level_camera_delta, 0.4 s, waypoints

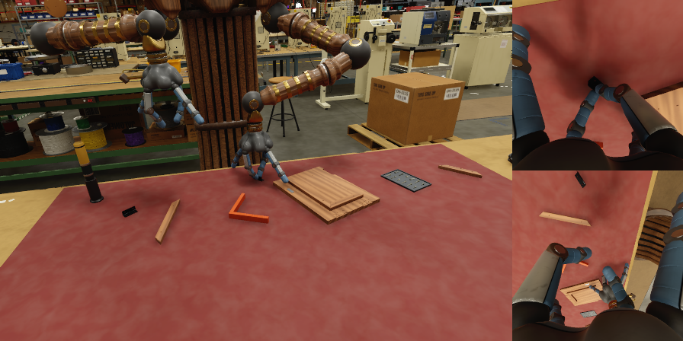R -301 293 991, 1 100 0, 58 0 81, 38, tips 0 -29 179, 146 0 158, -1 29 179, -146 0 158. L -24 565 1099, 1 100 -9, 68 6 73, 0, tips 0 7 179, 137 0 164, 0 -9 179, -139 0 164. Base. Camera 589, -2 44 90, 100 5 0

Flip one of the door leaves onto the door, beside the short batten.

R500500500500500500501t500500500i500500500m500501501r500500500 L500497500t500495497i492500506m500506497r503500502 B500500500
